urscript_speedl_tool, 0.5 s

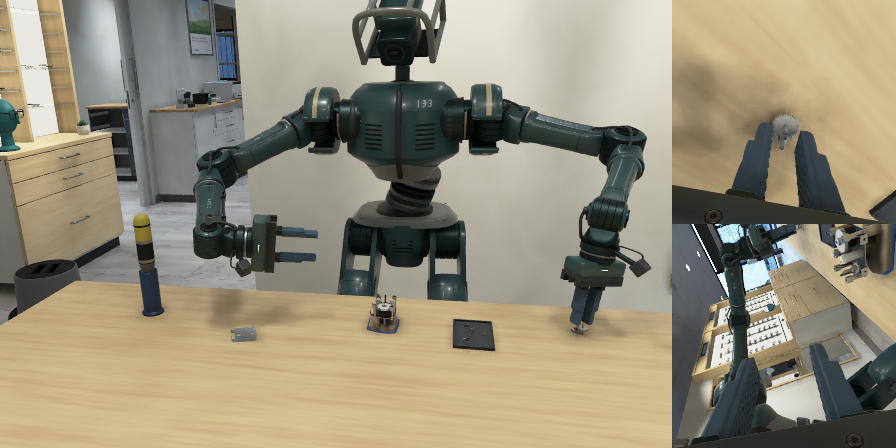R -62 365 1088, 99 11 9, -12 99 8, 41. L 471 496 992, -16 99 -5, -93 -17 -33, 20. Base. Camera 530, -1 28 96, 100 3 0

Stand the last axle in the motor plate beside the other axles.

speedl(in_tool([0.000, 0.000, 0.000, 0.00, 0.00, 0.00]), a=5) # right
rq_move(159) # right
speedl(in_tool([0.000, 0.001, 0.011, 0.00, 0.00, 0.00]), a=5) # left
rq_move(220) # left
set_base([0.000, 0.000, 0.000])
